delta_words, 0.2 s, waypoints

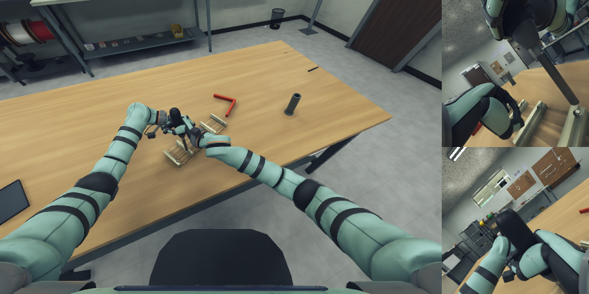R -189 391 338, -99 8 -7, -6 6 100, 0, tips 12 34 101, 17 32 101, 3 25 97. L -128 518 424, 47 88 -5, -84 44 -31, 0, tips 15 -35 90, 16 -44 91, 5 -36 58. Base. Head 0 48. Camera 578, 0 83 55, 100 0 0

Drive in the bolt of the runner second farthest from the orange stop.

R right 0 tipaway 0t512519491i489479480m499497498 L right 0 tipaway 0t501498499i500502499m500500500
